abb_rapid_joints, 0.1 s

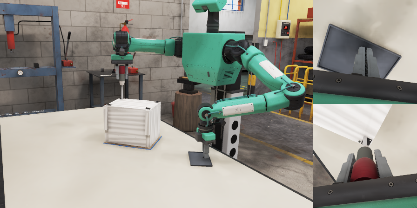R joints 93 36 -84 99 -87 97 -8, 590 -145 328, 0 1 -100, 95 -32 0, 36. L joints 33 63 -58 110 63 -82 -161, 452 374 22, -6 3 -100, 40 92 0, 2. Torso joints 673. Base. Camera 1371 1210 559, -58 -78 -24, -80 60 2
T_ROB_R: MoveAbsJ [92.5,35.8,-83.7,99.2,-86.8,96.8,-7.9], vmax, fine, tool0;
T_ROB_R: g_MoveTo 36.0;
T_ROB_L: MoveAbsJ [33.0,63.2,-58.2,109.9,62.5,-82.1,-160.9], vmax, fine, tool0;
T_ROB_L: g_MoveTo 1.8;
Set_torso [672.7];
Set_base [0.0,0.0,0.0];

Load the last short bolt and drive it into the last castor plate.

T_ROB_R: MoveAbsJ [92.3,35.8,-83.9,99.1,-86.8,96.9,-7.9], vmax, fine, tool0;
T_ROB_R: g_MoveTo 26.7;
T_ROB_L: MoveAbsJ [33.9,63.9,-57.5,111.1,63.7,-83.4,-160.6], vmax, fine, tool0;
T_ROB_L: g_MoveTo 0.0;
